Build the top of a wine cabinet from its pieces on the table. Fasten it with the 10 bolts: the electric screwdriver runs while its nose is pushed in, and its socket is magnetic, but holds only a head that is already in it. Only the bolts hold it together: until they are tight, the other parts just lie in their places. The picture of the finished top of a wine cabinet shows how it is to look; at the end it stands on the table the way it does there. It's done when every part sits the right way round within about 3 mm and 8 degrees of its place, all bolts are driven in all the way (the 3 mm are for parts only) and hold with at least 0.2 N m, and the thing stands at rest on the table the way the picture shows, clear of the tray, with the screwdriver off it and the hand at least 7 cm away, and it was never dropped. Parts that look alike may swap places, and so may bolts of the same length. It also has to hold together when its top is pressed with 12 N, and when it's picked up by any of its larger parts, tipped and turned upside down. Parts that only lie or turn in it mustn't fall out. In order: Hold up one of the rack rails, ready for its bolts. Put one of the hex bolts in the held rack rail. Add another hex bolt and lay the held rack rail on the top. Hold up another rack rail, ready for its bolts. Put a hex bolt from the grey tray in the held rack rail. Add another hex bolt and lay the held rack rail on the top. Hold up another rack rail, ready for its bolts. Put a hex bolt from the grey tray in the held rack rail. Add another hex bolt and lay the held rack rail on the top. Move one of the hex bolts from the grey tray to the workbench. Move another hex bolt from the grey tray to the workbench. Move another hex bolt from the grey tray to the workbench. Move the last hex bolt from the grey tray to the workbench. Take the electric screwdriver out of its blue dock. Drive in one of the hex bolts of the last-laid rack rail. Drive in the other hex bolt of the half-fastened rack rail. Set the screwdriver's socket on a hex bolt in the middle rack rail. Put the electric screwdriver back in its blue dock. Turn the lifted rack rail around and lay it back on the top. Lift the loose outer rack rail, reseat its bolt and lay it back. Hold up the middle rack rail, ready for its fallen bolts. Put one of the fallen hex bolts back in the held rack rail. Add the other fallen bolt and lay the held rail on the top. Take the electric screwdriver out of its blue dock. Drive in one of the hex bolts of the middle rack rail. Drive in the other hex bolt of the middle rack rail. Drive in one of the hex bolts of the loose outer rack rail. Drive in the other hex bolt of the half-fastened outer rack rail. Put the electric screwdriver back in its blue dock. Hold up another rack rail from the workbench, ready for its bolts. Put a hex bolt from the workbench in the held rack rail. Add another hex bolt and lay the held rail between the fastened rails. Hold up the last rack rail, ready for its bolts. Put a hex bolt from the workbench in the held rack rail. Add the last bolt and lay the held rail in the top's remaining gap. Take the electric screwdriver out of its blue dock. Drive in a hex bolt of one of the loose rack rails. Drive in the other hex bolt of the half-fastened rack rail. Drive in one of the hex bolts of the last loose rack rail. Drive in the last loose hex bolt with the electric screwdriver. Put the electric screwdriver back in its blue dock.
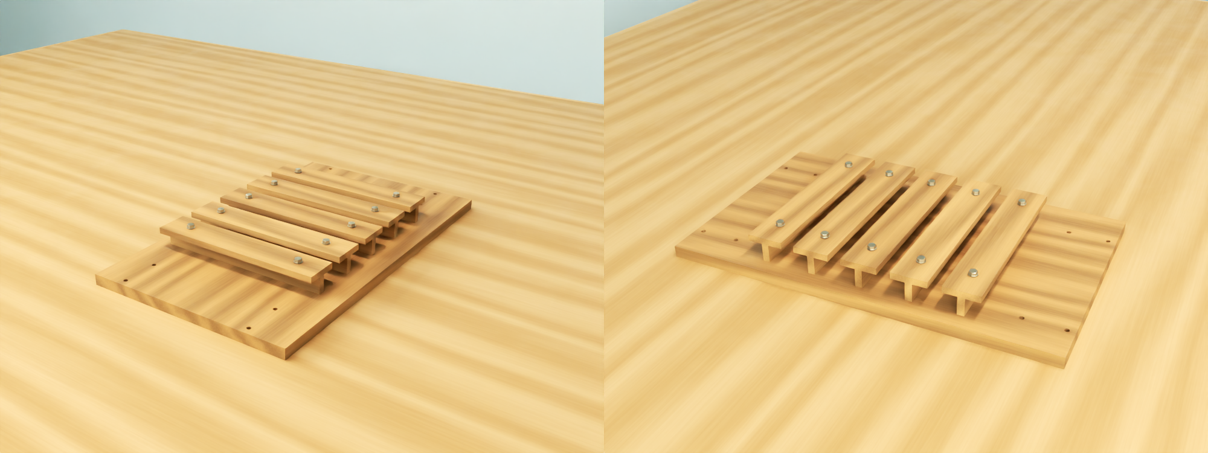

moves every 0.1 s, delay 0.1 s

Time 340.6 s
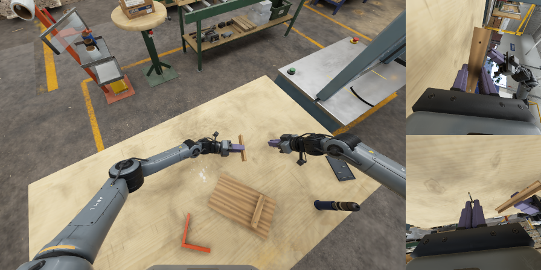C564 R583667324464586537425497434006e638576235 L552674315597522502522403501028e431620271 E500564

R451493510502475501500
R452493510502475501500
R453494510502474500500
R453494510502474500500e474499540
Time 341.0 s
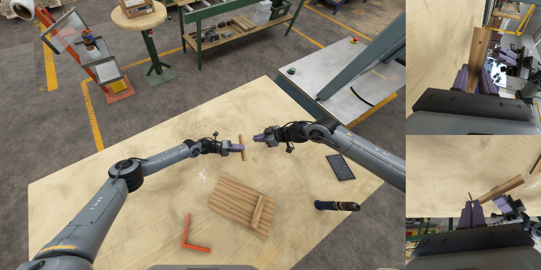C564 R561664328452585523456499410006e630578251 L552674315597522502522403501028e431620271 E500564

R453494509501475500500
R457497508501478500500
R465504506501482500500
R475509504501487500500
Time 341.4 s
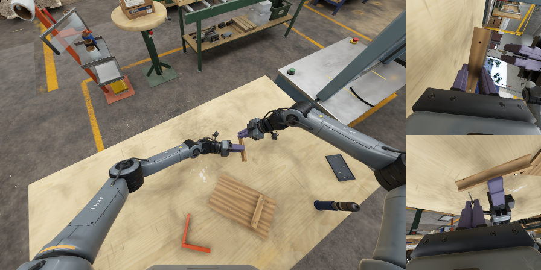C564 R542664331446584506489500401006e617578266 L552674315597522502522403501028e431620271 E500564

R485515502501493500500
R493517500
R497514500
R499509500
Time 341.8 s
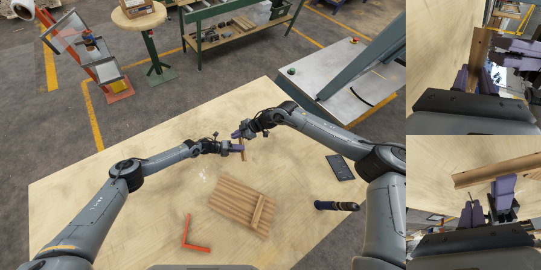C564 R537670332446584504495501400006e612581270 L552674315597522502522403501028e431620271 E500564

hold
hold
hold
R500500500
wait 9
R501501500
R503503499
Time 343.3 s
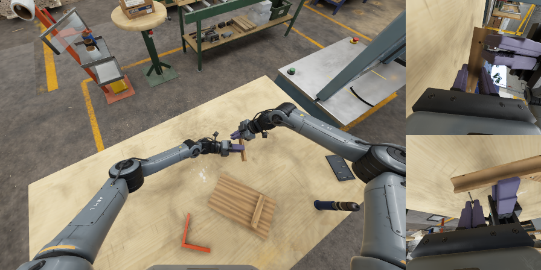C564 R537671332446584504495501400006e612582270 L552674315597522502522403501028e431620271 E500564

R504504499
R504503500
R503501500
R503501500
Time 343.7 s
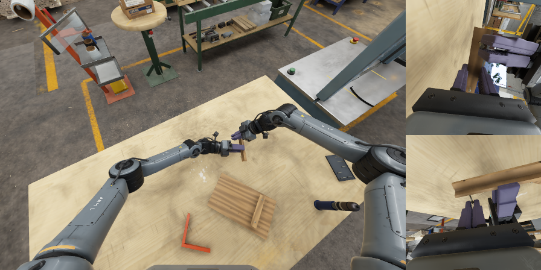C564 R539672332446584504495501400006e612582269 L552674315597522502522403501028e431620271 E500564

R503501500
hold
R502500500
R503500501
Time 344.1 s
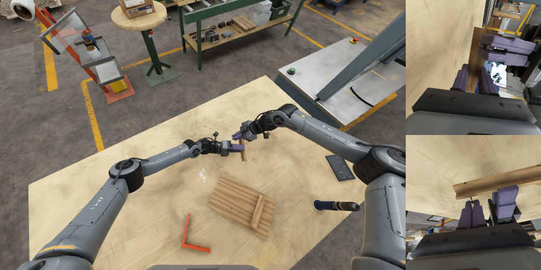C564 R540672332446584504495501400006e613582269 L552674315597522502522403501028e431620271 E500564

hold
hold
R500500500
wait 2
R501501500
R503501500
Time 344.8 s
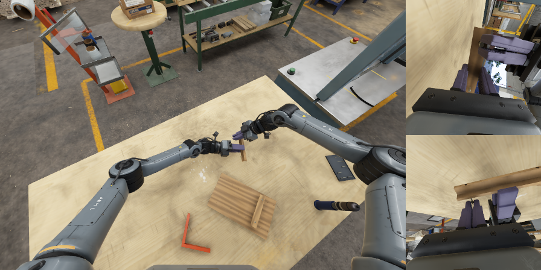C564 R540673332446584504495501400006e613582269 L552674315597522502522403501028e431620271 E500564

R505501501
R506501501500499500500
R506501500
R505501500
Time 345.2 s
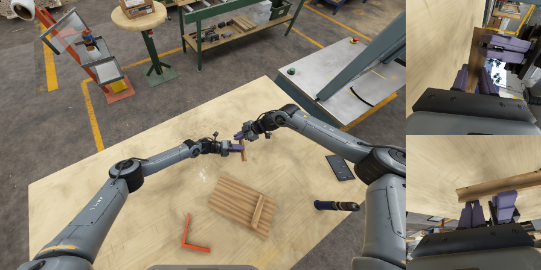C564 R542673332446584503496501400006e613582269 L552674315597522502522403501028e431620271 E500564

R504501500
hold
R501500500
hold
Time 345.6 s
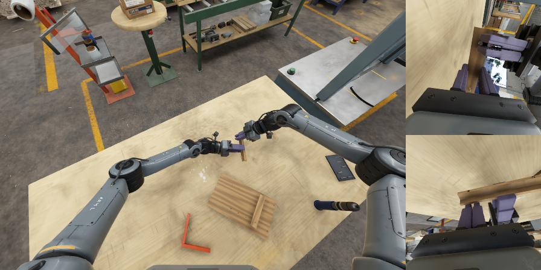C564 R544673332446584503496501400006e614582268 L552674315597522502522403501028e431620271 E500564

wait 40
R500500500500500500515
R500500500500500500508
hold
hold
hold
hold
hold
hold
hold
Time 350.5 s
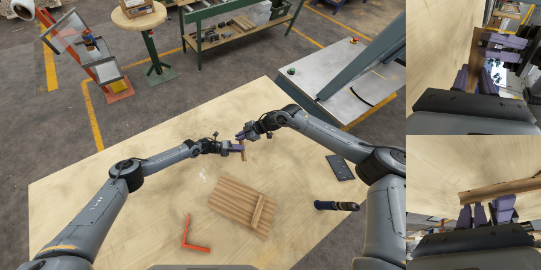C564 R544673332446584503496501400014e614582268 L552674315597522502522403501028e431620271 E500564

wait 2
R500499500
R501498500
R501493501
R502487501
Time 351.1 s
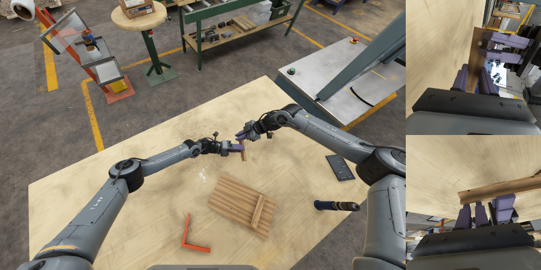C564 R544672332446584503496501400014e614582268 L552674315597522502522403501028e431620271 E500564

R506482501500500499500
R510479502500500498500e506484498
R516483504500500496500 L497500498500500503500
R523489507500500493500 L491500495500500506500
